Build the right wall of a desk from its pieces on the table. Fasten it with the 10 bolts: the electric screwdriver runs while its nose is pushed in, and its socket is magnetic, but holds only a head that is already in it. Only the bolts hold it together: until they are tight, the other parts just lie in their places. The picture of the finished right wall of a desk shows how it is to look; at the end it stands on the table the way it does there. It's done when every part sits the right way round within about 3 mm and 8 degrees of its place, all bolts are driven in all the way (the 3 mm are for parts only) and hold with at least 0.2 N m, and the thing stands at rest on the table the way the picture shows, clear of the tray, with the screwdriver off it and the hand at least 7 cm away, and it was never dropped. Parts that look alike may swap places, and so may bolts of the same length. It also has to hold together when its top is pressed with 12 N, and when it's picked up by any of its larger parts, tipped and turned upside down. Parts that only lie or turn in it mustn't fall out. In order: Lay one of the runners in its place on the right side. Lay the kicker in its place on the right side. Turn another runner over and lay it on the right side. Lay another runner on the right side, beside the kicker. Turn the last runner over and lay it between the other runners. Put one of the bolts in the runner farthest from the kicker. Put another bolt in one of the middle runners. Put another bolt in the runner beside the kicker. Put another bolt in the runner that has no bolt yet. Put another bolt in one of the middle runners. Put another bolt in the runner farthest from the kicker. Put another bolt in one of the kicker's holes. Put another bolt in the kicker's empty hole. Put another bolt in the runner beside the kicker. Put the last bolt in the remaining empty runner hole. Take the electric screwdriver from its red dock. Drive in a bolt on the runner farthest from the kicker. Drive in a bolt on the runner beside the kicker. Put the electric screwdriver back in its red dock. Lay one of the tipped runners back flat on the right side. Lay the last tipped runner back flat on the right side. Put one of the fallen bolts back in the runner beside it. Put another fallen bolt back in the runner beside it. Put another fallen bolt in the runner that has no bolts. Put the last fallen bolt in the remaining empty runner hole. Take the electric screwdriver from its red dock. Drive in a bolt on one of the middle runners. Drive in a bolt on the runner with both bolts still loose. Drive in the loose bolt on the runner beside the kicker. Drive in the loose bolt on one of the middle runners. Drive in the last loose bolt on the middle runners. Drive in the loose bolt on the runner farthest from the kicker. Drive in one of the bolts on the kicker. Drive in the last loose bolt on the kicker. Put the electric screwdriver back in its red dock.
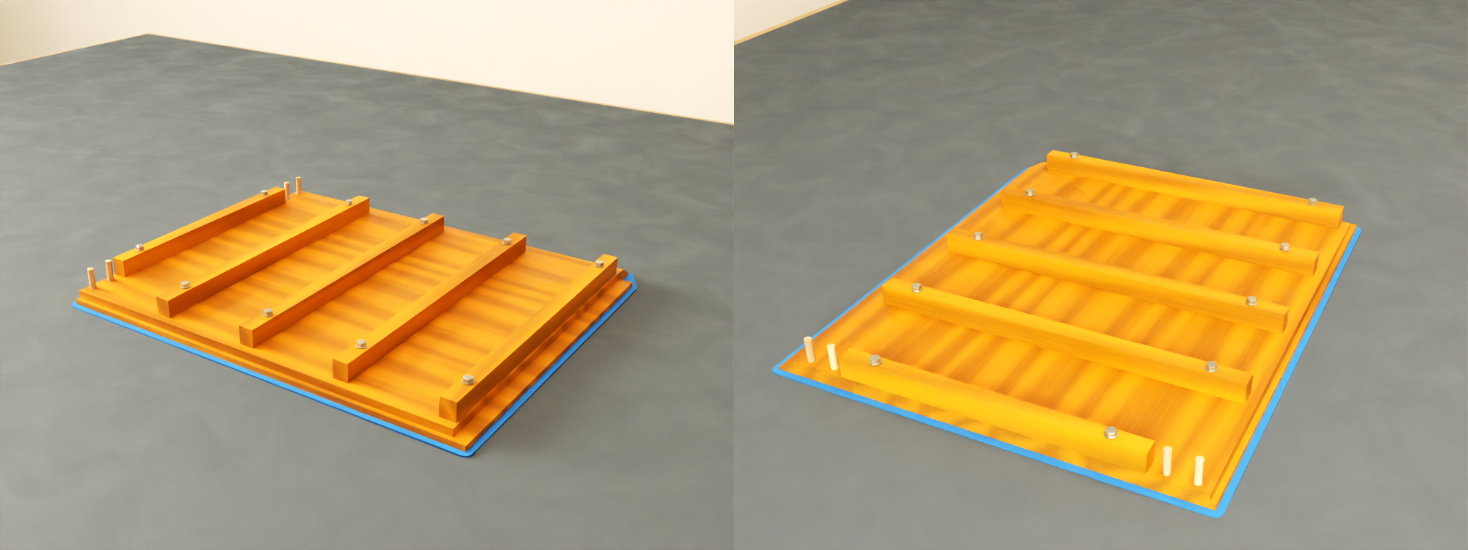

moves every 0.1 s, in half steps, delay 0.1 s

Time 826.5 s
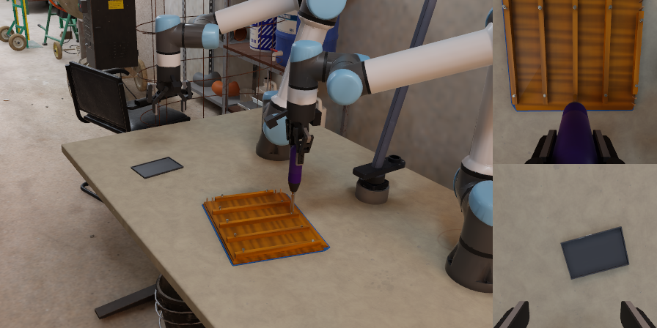C526 R445652658500600500408500461084 L541650571500600501470499595036

hold
hold
hold
L500508500
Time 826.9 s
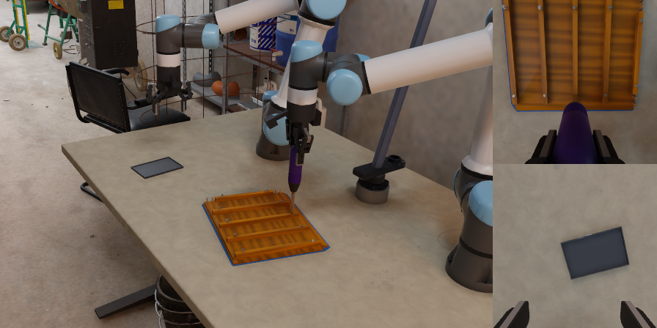C526 R445652658500600500408500461084 L541650571500600501470499595036

hold
hold
hold
hold
